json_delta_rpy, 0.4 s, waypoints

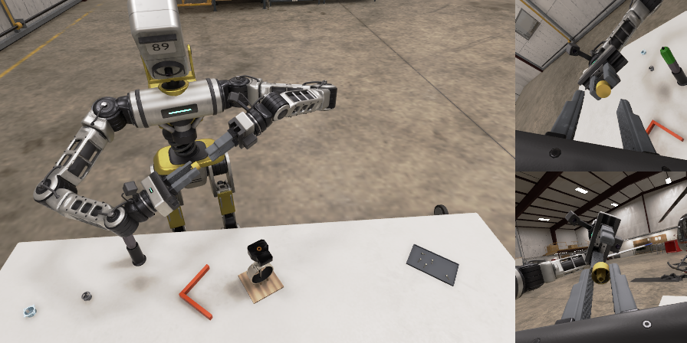R 430 -11 445, -25 91 33, 97 26 1, 21. L 416 50 471, 24 -91 -34, -57 15 -81, 41. Base. Camera 1045 -23 944, -72 22 -65, 31 95 -3

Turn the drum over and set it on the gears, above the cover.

{"right": {"position": {"x": 0.1, "y": 0.0, "z": 0.0}, "grip": 0.00}, "left": {"position": {"x": 0.5, "y": -4.2, "z": -3.2}, "rotation": {"roll": 0.0, "pitch": -0.1, "yaw": 0.0}, "grip": 0.34}}
